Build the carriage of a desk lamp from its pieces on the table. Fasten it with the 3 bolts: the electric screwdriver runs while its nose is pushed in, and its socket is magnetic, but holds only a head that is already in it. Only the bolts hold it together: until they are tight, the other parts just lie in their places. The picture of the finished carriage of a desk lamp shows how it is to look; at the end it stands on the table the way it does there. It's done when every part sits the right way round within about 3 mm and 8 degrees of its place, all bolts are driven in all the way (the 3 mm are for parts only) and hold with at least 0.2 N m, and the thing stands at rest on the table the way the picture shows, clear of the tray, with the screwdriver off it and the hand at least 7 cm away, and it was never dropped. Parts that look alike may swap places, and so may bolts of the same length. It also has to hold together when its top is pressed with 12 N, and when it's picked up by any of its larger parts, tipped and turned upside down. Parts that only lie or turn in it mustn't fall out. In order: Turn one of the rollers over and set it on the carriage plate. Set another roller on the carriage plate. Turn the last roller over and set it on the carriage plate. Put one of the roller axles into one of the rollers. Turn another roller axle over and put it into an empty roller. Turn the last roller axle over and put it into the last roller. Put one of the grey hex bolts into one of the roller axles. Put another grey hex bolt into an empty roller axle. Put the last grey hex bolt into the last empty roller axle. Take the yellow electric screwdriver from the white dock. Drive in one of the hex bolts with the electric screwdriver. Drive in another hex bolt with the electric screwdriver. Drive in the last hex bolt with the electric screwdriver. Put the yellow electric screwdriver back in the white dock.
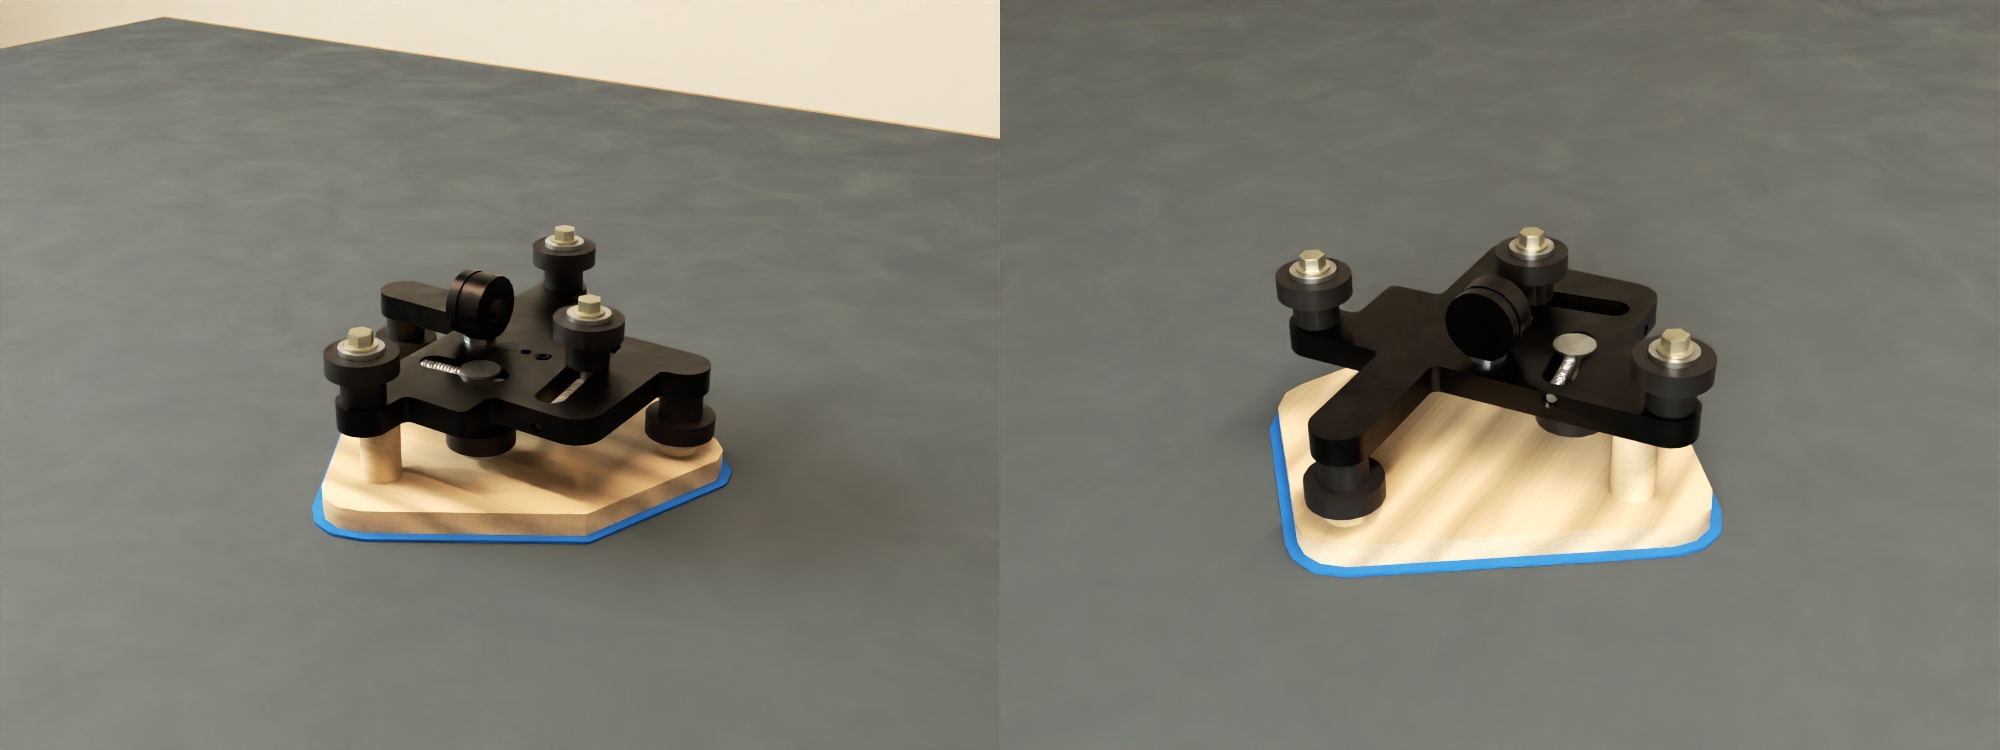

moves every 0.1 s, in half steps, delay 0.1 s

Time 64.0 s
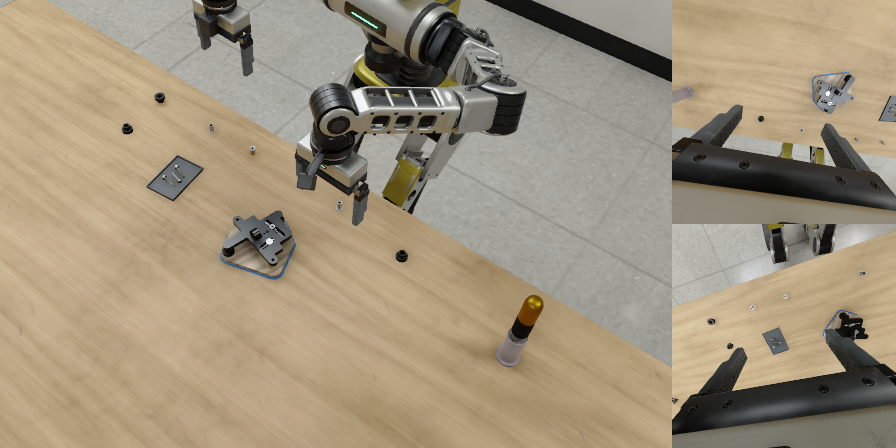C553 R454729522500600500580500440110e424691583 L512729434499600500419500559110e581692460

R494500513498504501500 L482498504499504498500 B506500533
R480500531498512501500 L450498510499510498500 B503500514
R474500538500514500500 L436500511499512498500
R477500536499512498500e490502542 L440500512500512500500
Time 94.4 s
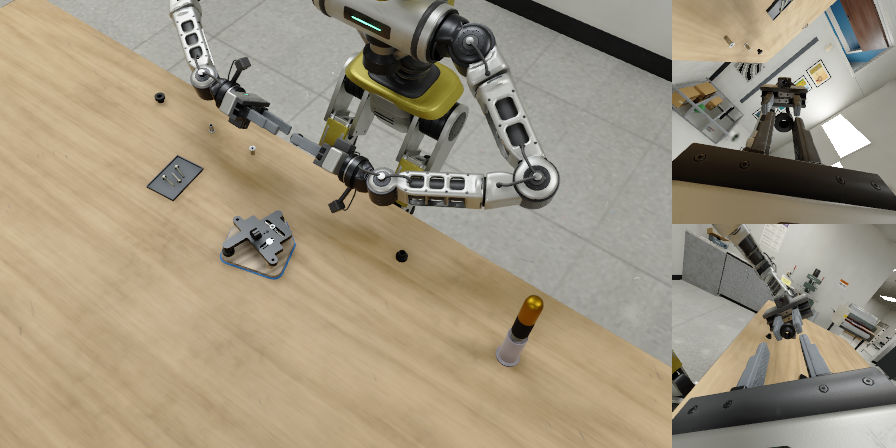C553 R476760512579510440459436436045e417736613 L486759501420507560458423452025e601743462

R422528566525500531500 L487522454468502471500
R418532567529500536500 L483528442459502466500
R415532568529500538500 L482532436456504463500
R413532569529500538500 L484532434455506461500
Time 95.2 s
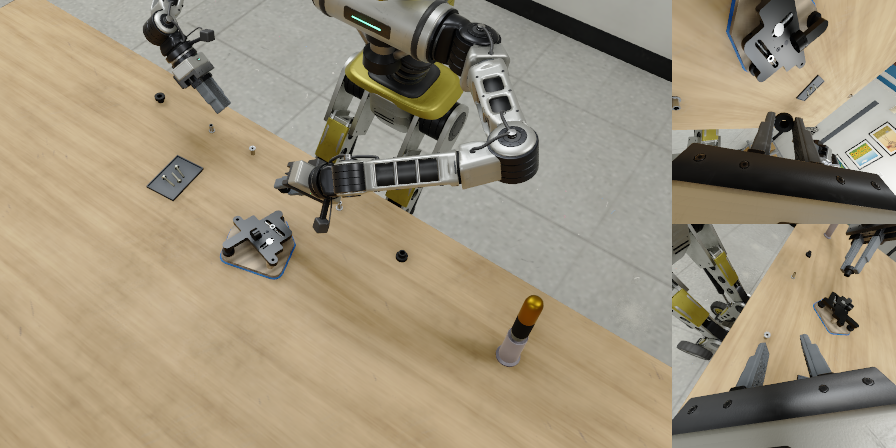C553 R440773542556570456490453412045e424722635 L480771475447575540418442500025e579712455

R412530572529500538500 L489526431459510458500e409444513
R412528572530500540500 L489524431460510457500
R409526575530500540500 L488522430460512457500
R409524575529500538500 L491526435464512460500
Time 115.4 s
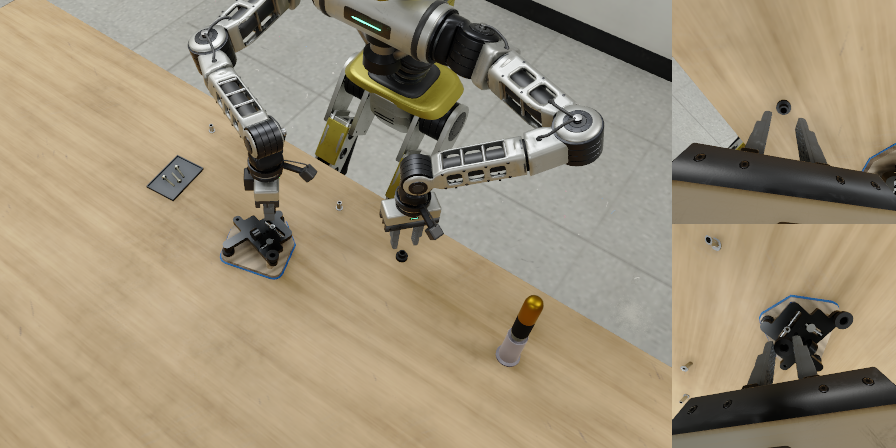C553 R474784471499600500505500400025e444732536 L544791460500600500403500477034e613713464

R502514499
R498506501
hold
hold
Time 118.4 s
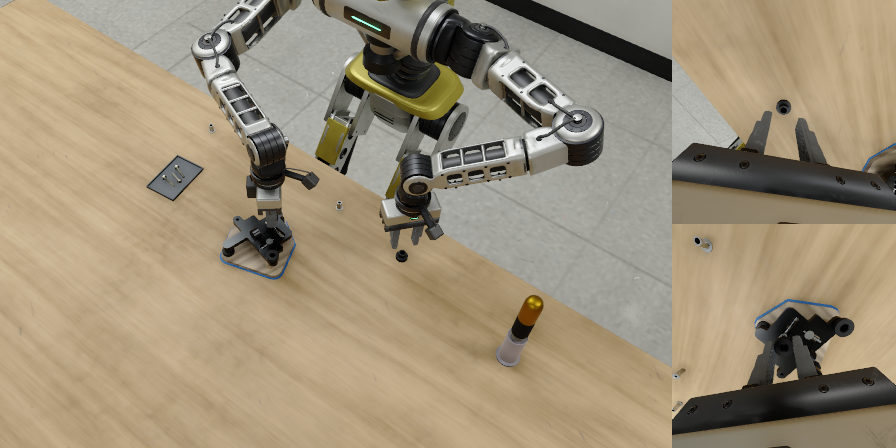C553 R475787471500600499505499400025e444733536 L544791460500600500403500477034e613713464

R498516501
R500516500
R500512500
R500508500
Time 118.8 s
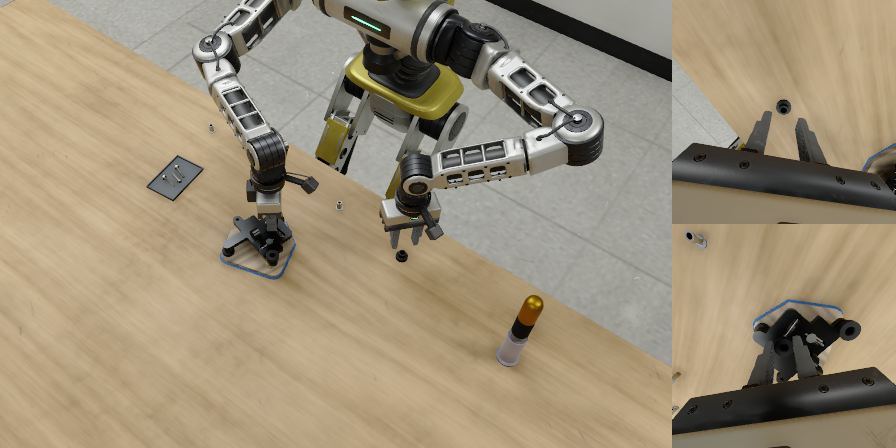C553 R474791471499600499505499400025e444735537 L544791460500600500403500477034e613713464

R500504500
hold
hold
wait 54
R500502500500500500514
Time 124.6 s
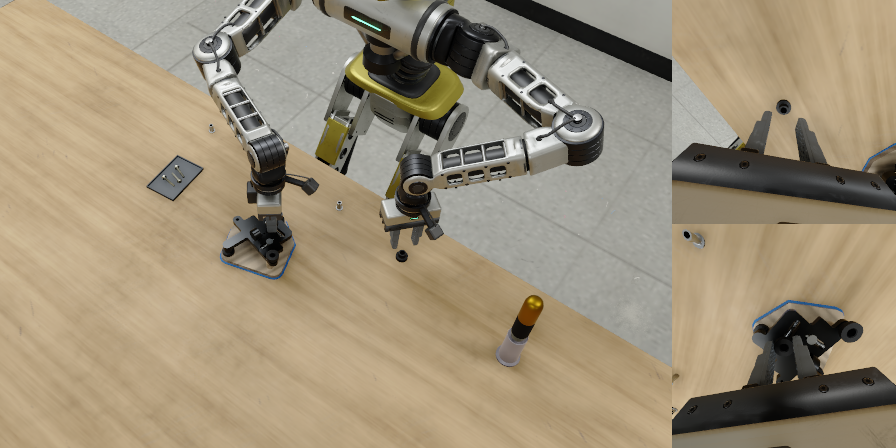C553 R474791471499600499505499400025e444735537 L544791460500600500403500477034e613713464

R500502500500500500507
R500500500 L500502500500500500492
R500496500 L500506500
R500490500 L500512500
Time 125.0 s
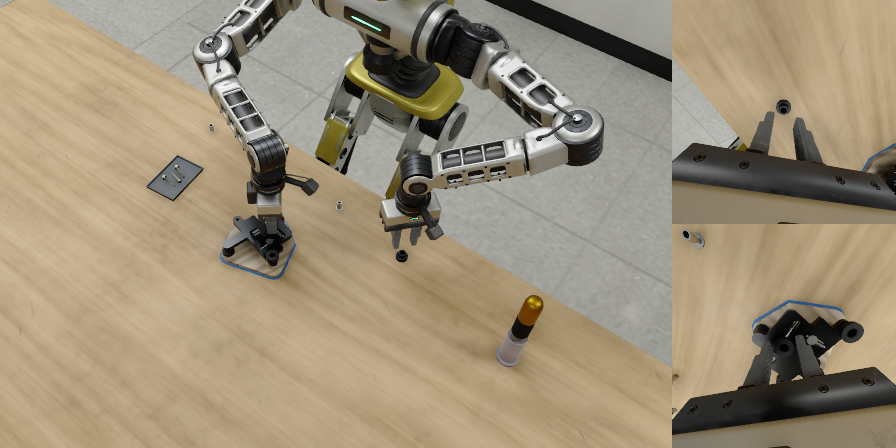C553 R474790471499600499505499400032e444735537 L544792460500600500403500477026e613714464

R500480500 L500520500
R500470500 L500526500
R500462500 L499528498
R500460500 L500528500e494516496
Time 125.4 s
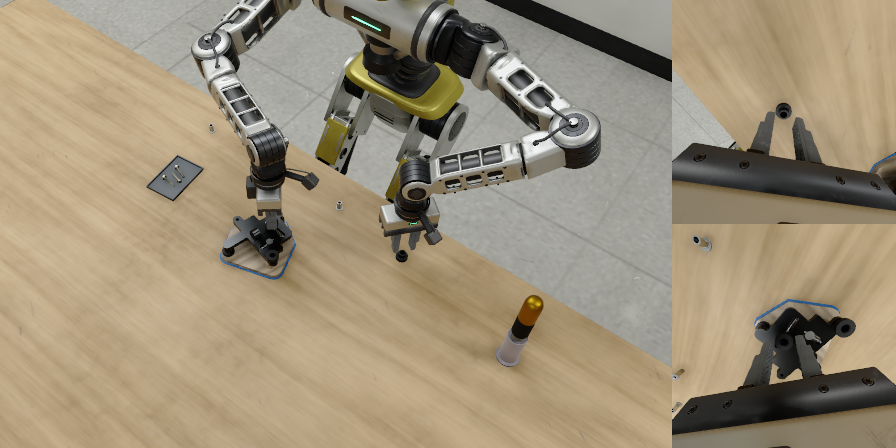C553 R474785471499600499505499400032e444732536 L544796459500600500403500477026e611715463

R500466500 L500524500
R500478500 L502520499
R500490500 L500514500
L500510500
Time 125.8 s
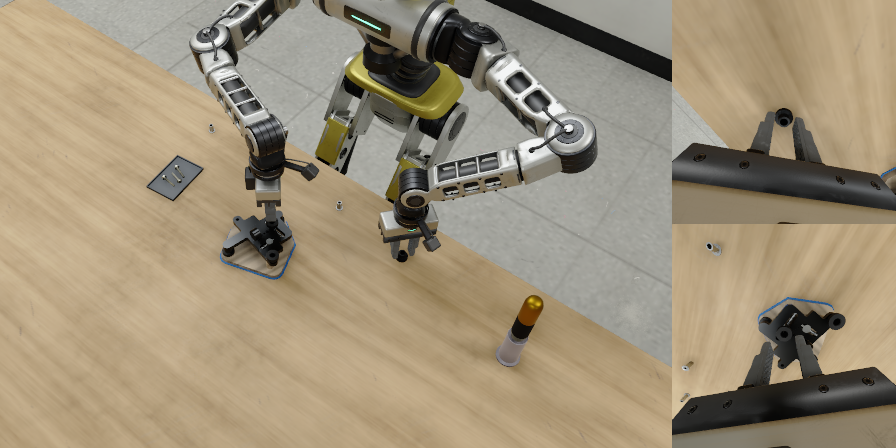C553 R474780471500600499505499400032e444729536 L544801460500600500403500477026e610717463

hold
hold
L500500500500500500483
hold
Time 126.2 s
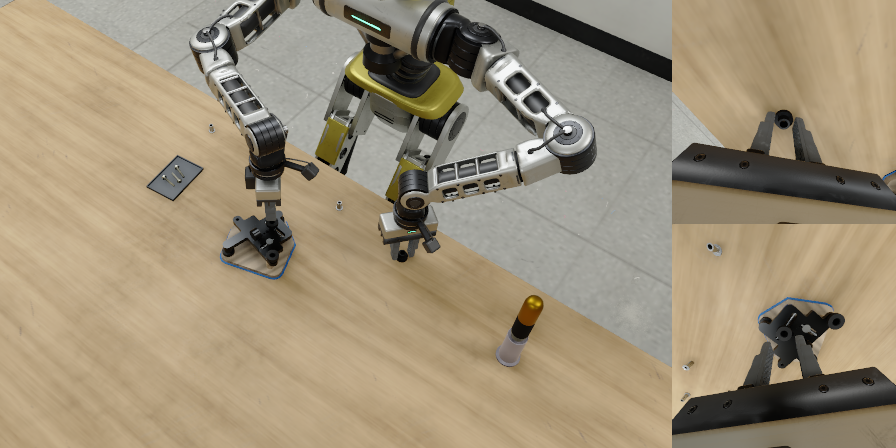C553 R474780471500600499505499400032e444729536 L544801460500600500403500477016e610717463

hold
hold
L500500500500500500493
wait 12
R501498502499500496500 L500496500
R501496508495500493509 L500488500
R504496516488498485500 L499476503
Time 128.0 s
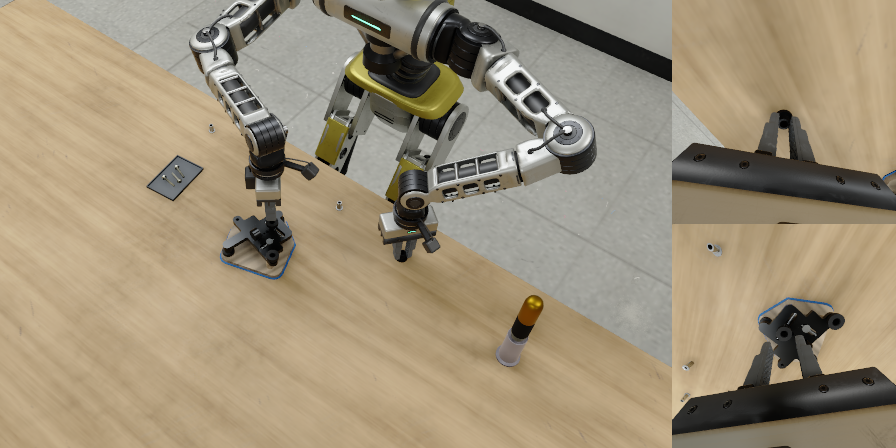C553 R475779471501600498505498400033e442730537 L544801459500600500403500477016e611717463

R507492523483496477500 L495466504503500501500
R508488531475496469500 L485458512507500508500
R508484538471494462500 L472454523513500517500
R509480541467494459500 L457454533521500526500
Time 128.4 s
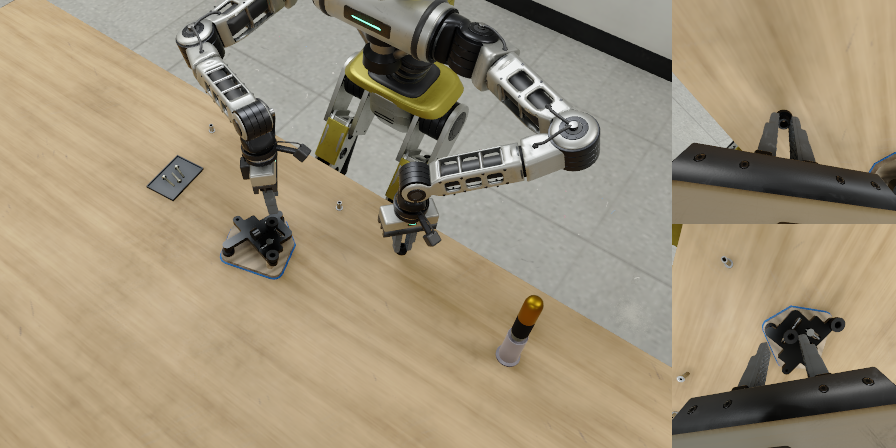C553 R476777476520597484506482402041e430736551 L542793461496600503403496477016e614716464

R510476543467494457500 L442458543528500534500
R510476543465494458500 L432462551533500541500
R507476542465496458500 L426462558534500545500
R508474544465496458500 L426462558535500547500
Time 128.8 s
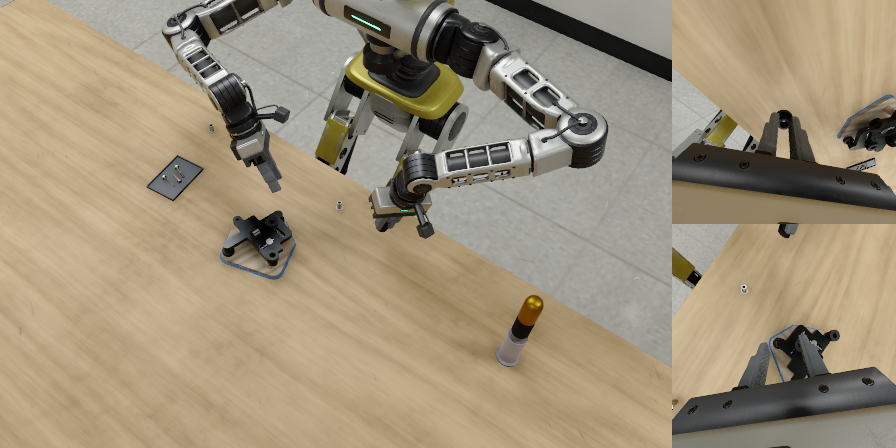C553 R478772486549579462501456410041e421746574 L529784471470593523406476474016e616717466

R506474545464496460500 L425462556535500547500
R507472547464496460500 L426460553535500547500
R505472547463496458500 L426458553535500547500
R505472547463496458500 L429456555535500547500
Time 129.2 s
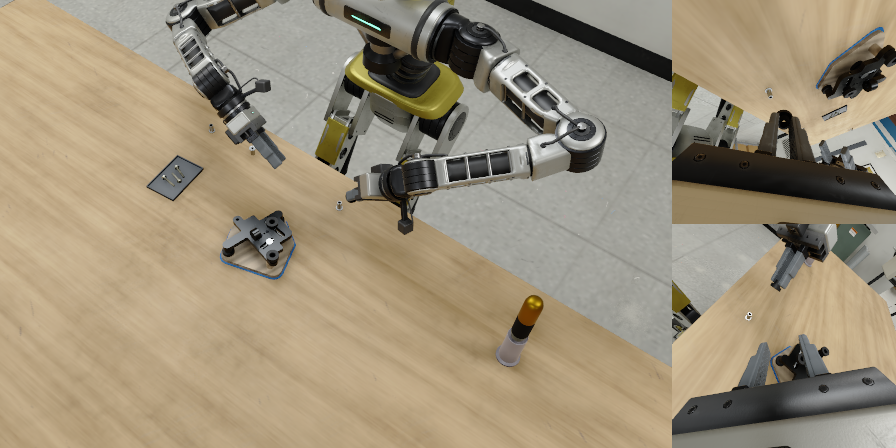C553 R479766496569548446487436425041e422755596 L513775483442569544418454466016e614721465

R505472547464496460500 L429454555535500547500
R503474542468498465500 L431454554537500546500
R501478536472498470500 L434454553537500546500
R499484526479500478500 L442458545531498542500e466564496
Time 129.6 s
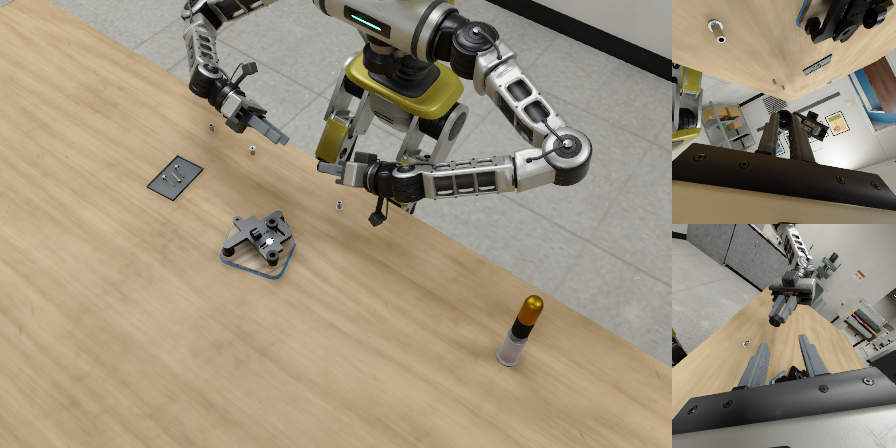C553 R480760505579514440469425442041e429763611 L498766495425533558437440452016e608732463

R500490517485500484500 L452464537526498535500
R502494510 L464474529521500526500
L477482519513500518500
L489490511506500511500
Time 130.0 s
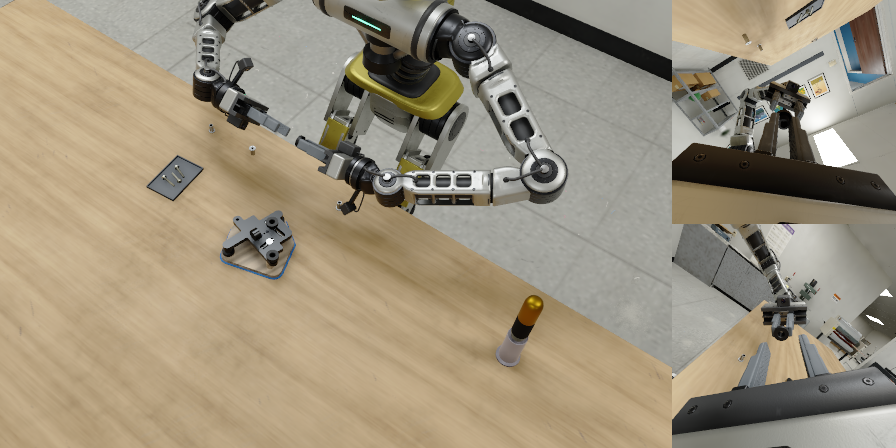C553 R480758509579501439462423449041e432766614 L489759502420504560451436440016e603743463

hold
hold
L500500500
hold
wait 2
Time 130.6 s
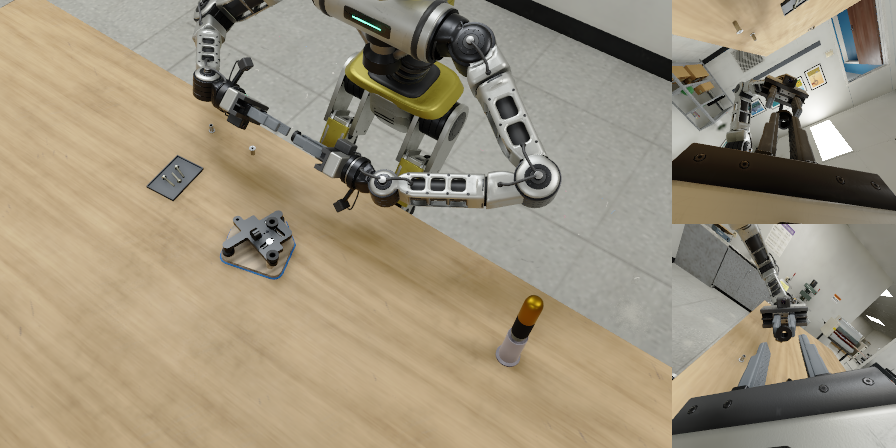C553 R480758509579501439462423449041e431766614 L488758503420501561453436439016e602744463

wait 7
R501500497499500498495
R509498495
R517498489
R523498483
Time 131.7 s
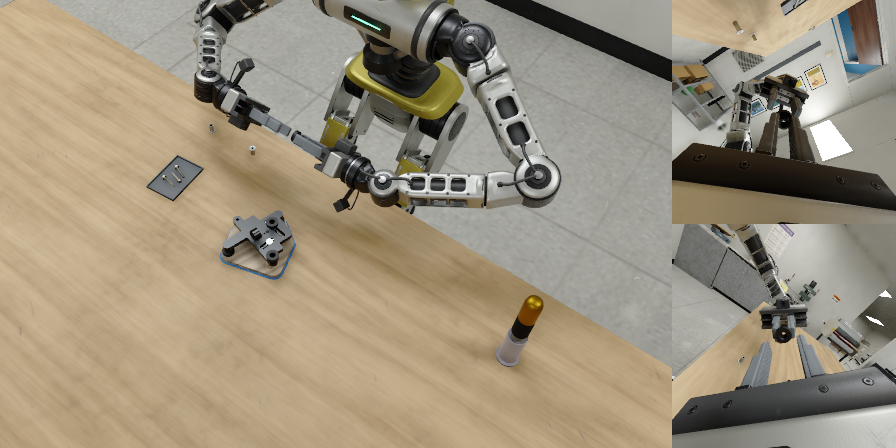C553 R482758507580500439461423449036e432767612 L488758503420501561453436439016e602744463

R526500479
R525500482
R520500486
R514500491
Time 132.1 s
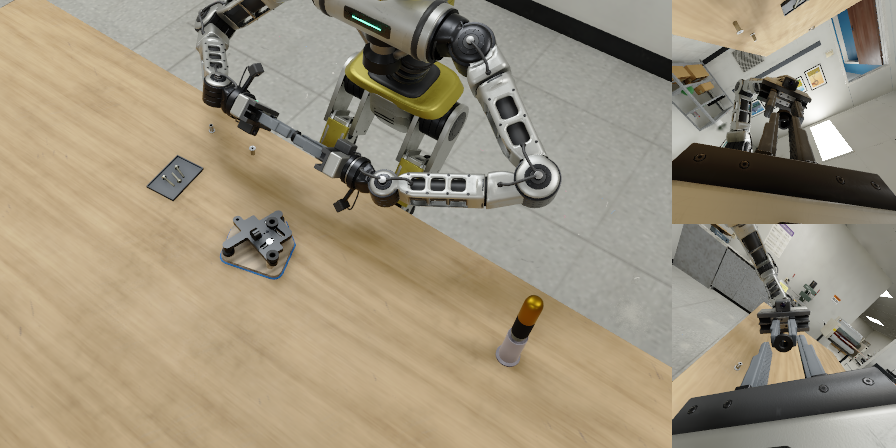C553 R487758504579500439461423449036e432769608 L488758503420501561453436439016e602744463

R507500495
hold
hold
R500500500500500500482
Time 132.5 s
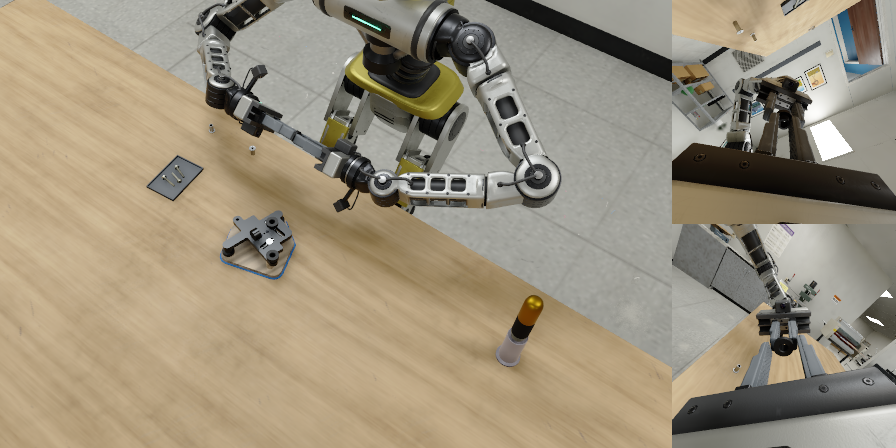C553 R488758503579500439461423449036e432769607 L488758503420501561453436439016e602744463

hold
hold
hold
R500500500500500500492
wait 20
L500500500500500500514
hold
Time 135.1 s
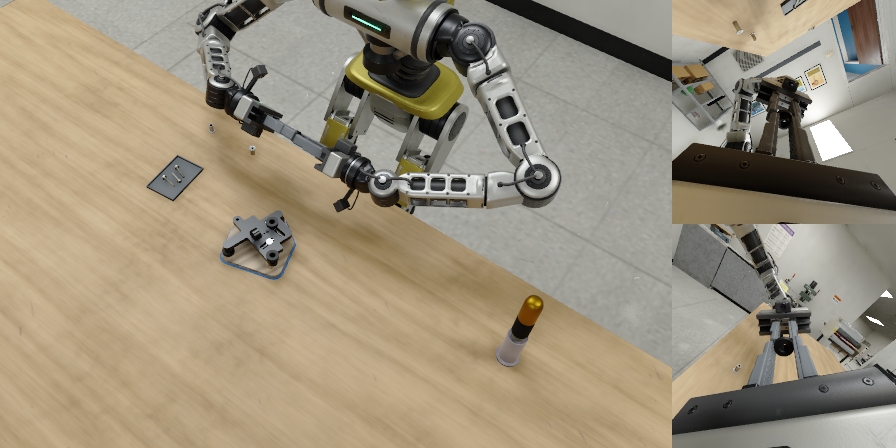C553 R488758503580500439461423449026e432769607 L488758503420501560453436439023e602744463

hold
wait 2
L503500497
L510500492
R499500498501500502500 L522500485
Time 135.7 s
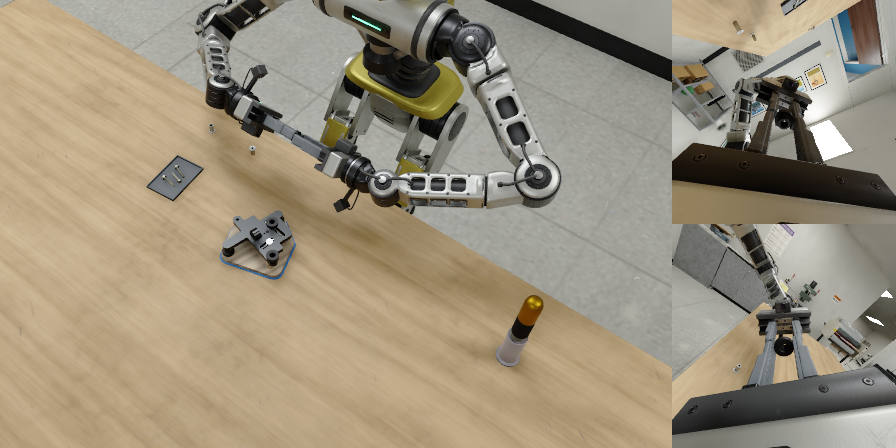C553 R488758503580500439461423449026e432769607 L489758502420501560453436439030e603744463

R499502498 L535500480499500498500
R495506493505500509500 L551500472495500493500
R488512485511500517500 L566500466494500489500
R481518477517500528500 L578502464491500486500
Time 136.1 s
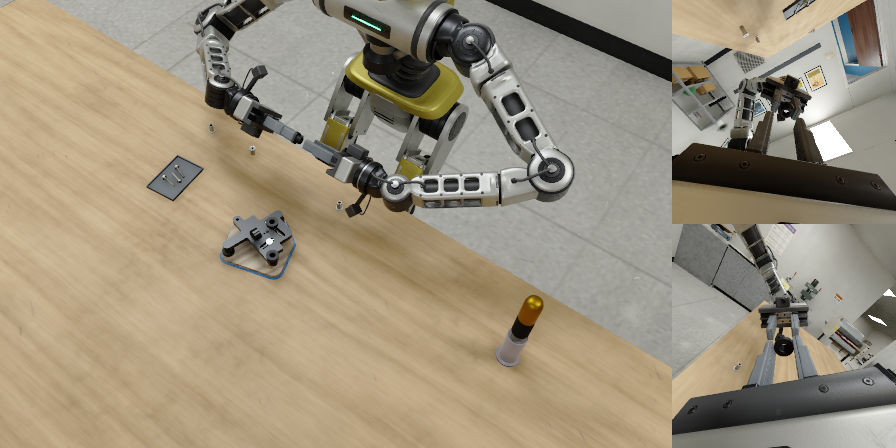C553 R487759501579508440466423446026e430766605 L499758496420506560451436441030e613738466

R474524471522498536500 L587504463487500483500
R468528465525498544500 L592504465484500480500
R462530463529498549500 L594504465483502478500
R461530464532498550500 L585502470487502482500
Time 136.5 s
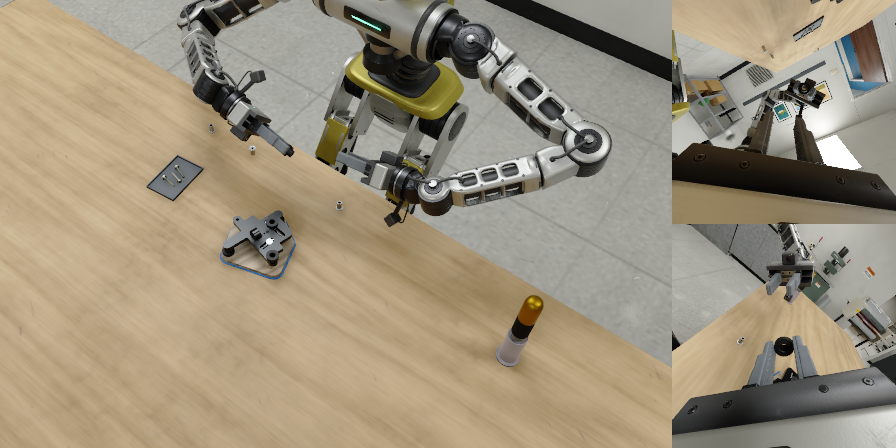C553 R481764495574537444487426434026e422755593 L516759489422521558444437447030e628726476

R459530464532498550500 L571502473488500485500
R459530464530496551500 L552502480491500488500
R457528465530496551500 L534502487495502491500
R457528465532496550500 L517502494
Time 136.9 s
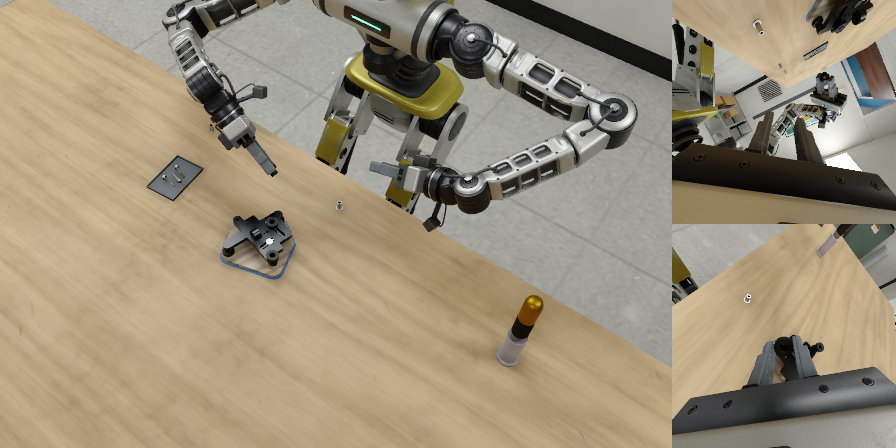C553 R471771486551576461516446417026e420745575 L531759484425534557436440452030e635720483

R455526466533496547500
R456524468533494547500 L502500499500500500500
R456522469533494547500
R460524472529494543500
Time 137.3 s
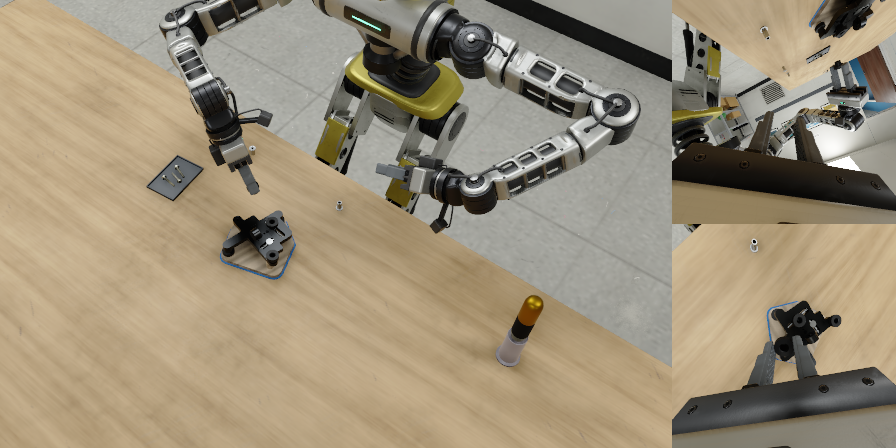C553 R463776480526595481532473409026e426734556 L531759484425535557436440452030e635719483

R465528475525494538500
R474530482519496527500
R485530489511498517500
R492526495505500509500
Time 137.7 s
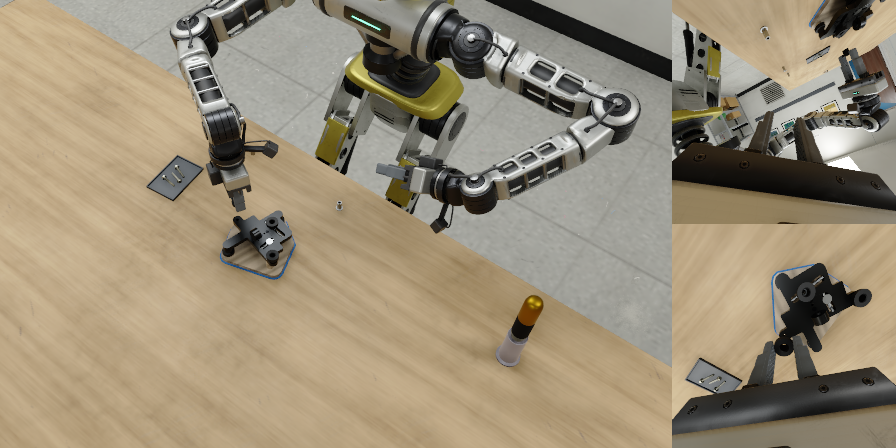C553 R456783475501600499538498408026e434731545 L531759484425535557436440452030e635720483

R499522498
R502512499
hold
R500500500
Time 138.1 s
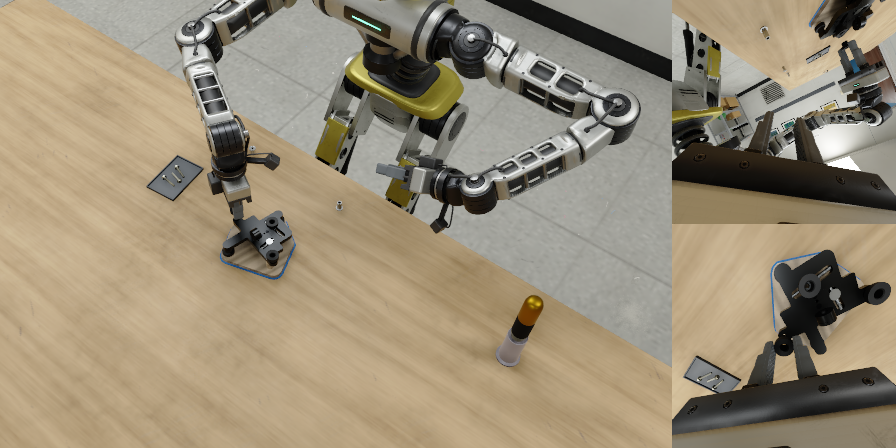C553 R456786475500600499538500408026e435732545 L531759484425535557436440452030e635720483

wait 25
R500502500
R500506500
R500510500
R500514500
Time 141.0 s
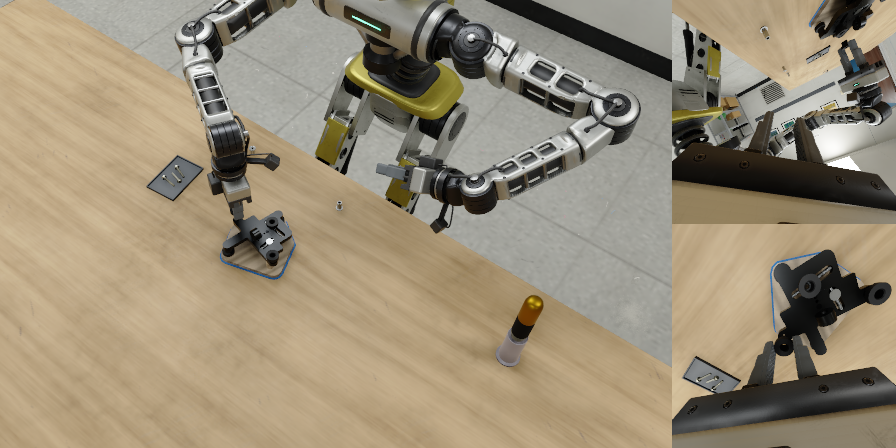C553 R455787475500600499538500408026e435732545 L531759484425535557436440452030e635720483

R500518500
R500516500
R500512500
R500508500
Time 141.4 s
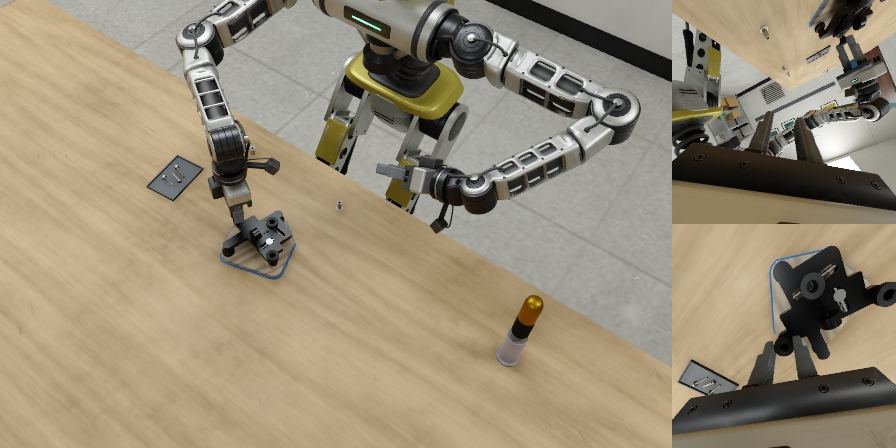C553 R455790475500600499538500408026e435734545 L531759484425535557436440452030e635720483

hold
R499502498
hold
hold
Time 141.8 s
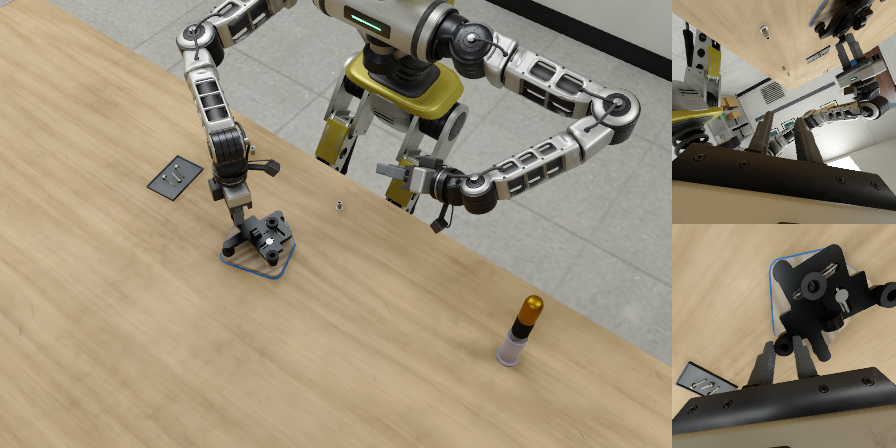C553 R455791475500600500538500408026e435734545 L531759484425535557436440452030e635720483

hold
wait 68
R500502500500498500514
R500502500500498500507
R500500500500500500500
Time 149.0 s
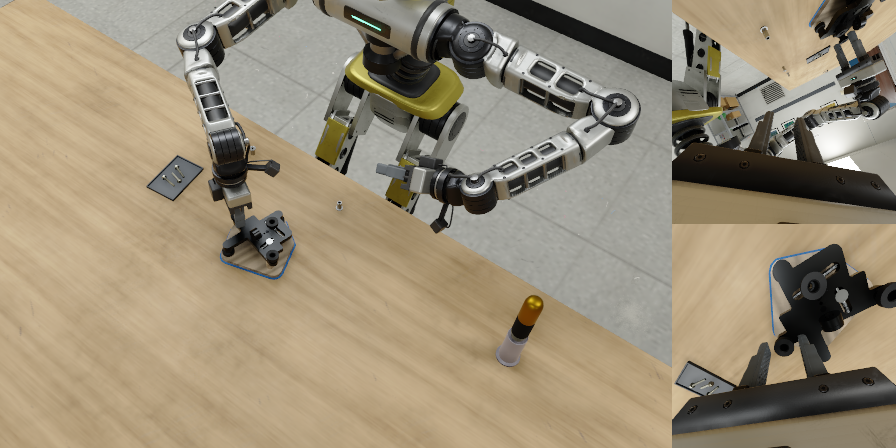C553 R455791475500600500539500408032e435734545 L531759484425535557436440452030e635720483

hold
R500498500
R500496500
R500488500
R500476500
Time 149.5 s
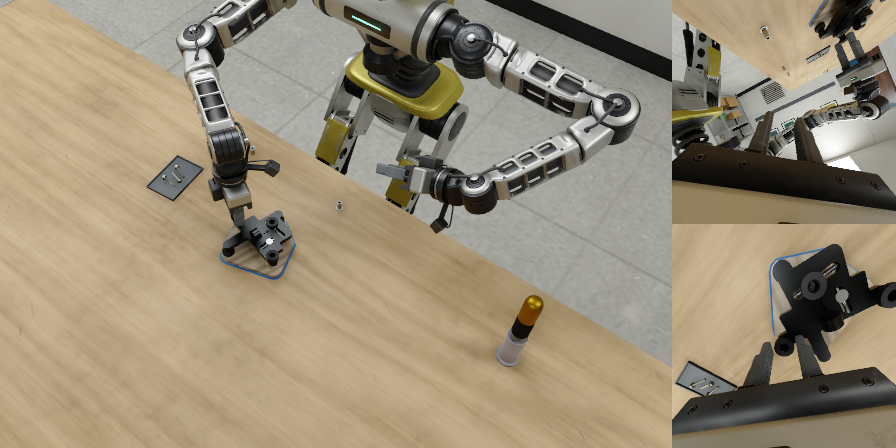C553 R455790475500600500539500408033e435734545 L531759484425535557436440452030e635720483

R500468506500502500505
R501464521500504500500
R503466537500506500497
R505476558500510500500
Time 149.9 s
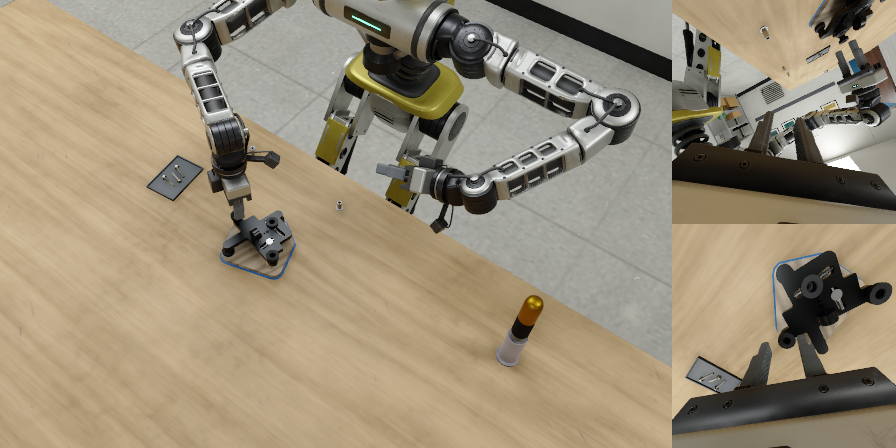C553 R456783479500600499536499407034e431731548 L531759484425535557436440452030e635720483

R505488577500514500500
R506498594502516499500
R506504602502518499500
R508508606502518499500
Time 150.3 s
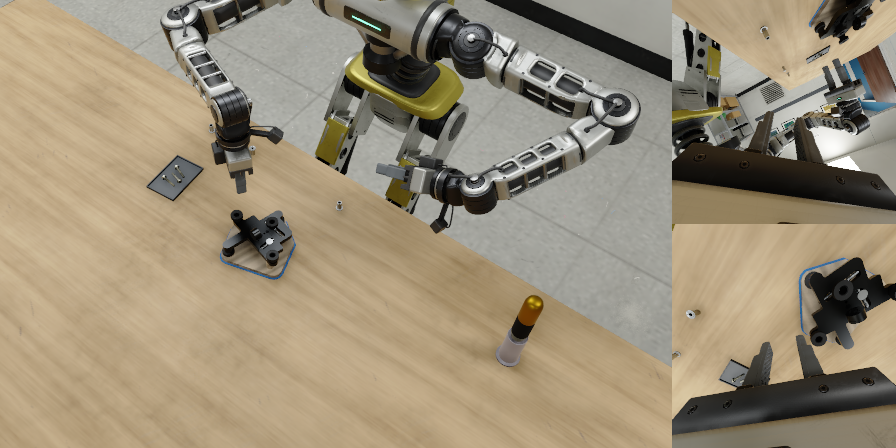C553 R457781498499600499525499403034e422732562 L531759484425534557436440452030e635720483

R508510606502518499500
R506510607502518499500
R505510603502518499500
R504516590502516499500
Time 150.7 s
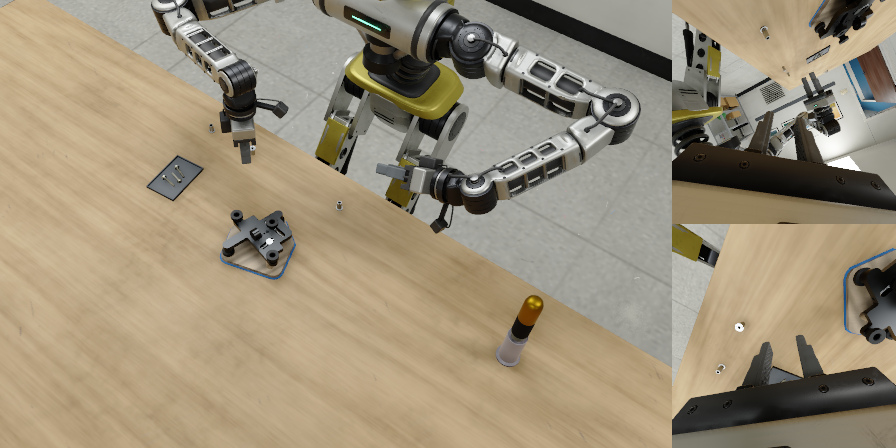C553 R458783520499600499512499401034e416733579 L531759484425534557436440452030e635720483

R504520573502512499500
R505526552502508499500
R503526531500506500500
R501522515
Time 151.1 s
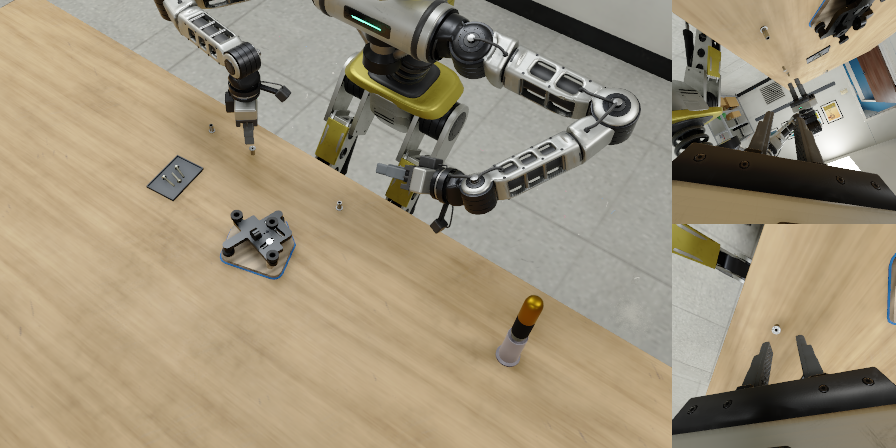C553 R459788532499600499505499400034e415735590 L531759484425535557436440452030e635720483

R500516504
hold
R500502500
hold
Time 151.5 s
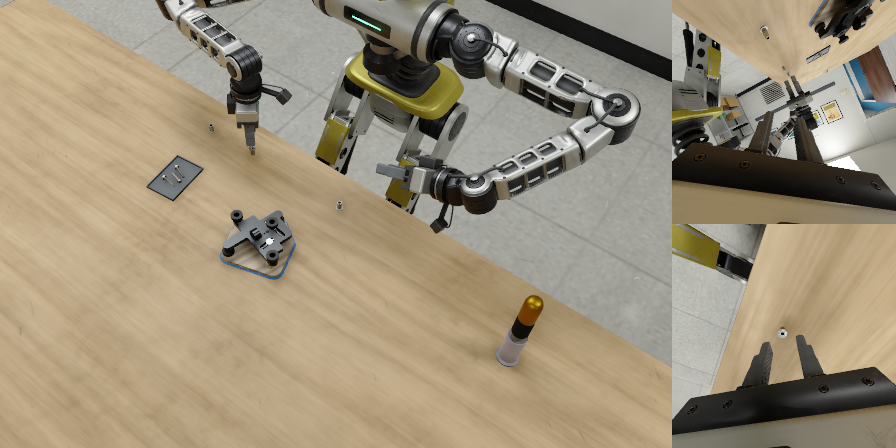C553 R459790533499600499505499400034e415736590 L531759484425535557436440452030e635720483

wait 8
R500502500500500500492
R500506500
R501510502
R499518503
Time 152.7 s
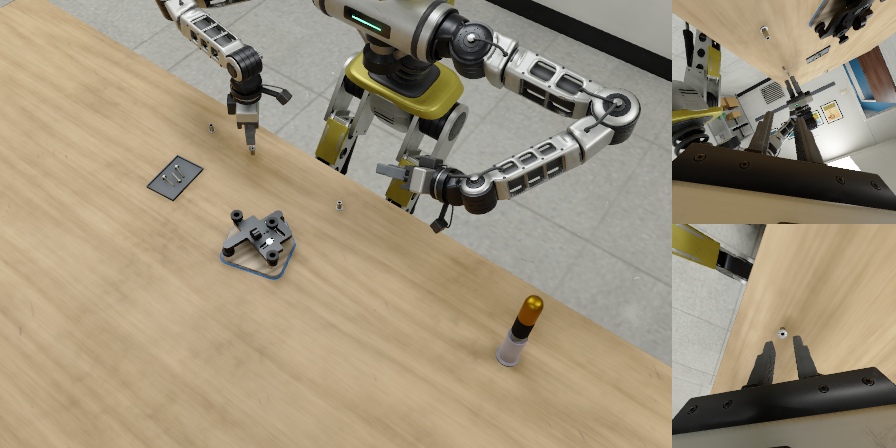C553 R459791533499600499505499400026e415736590 L531759484425535557436440452030e635720483

R499526503
R499528503
R501526502
R501526502
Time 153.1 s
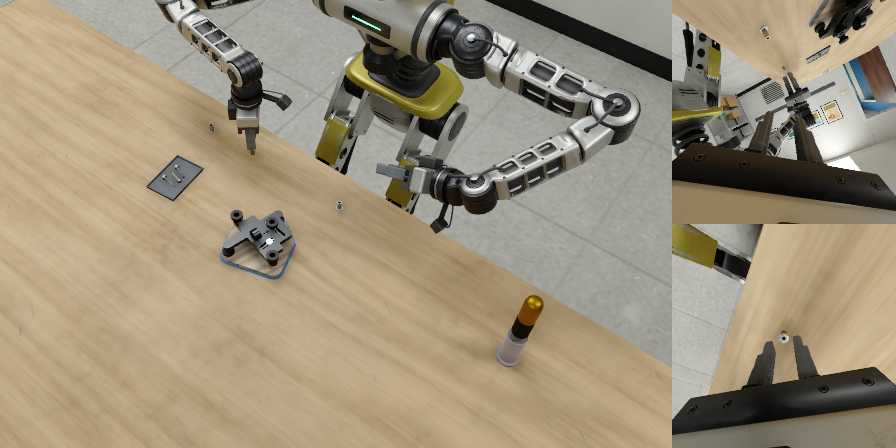C553 R459797533499600499505499400026e415739591 L531759484425535557436440452030e635720483

R500522500
R499516498
R499510498
hold
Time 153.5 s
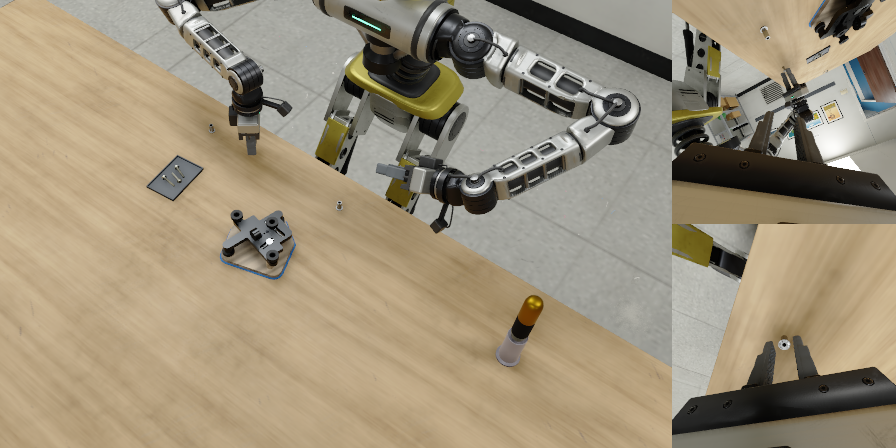C553 R458800533499600499505499400026e416740591 L531759484425535557436440452030e635720483

R500502500
R500500500501500497483
hold
R500500500500500500500
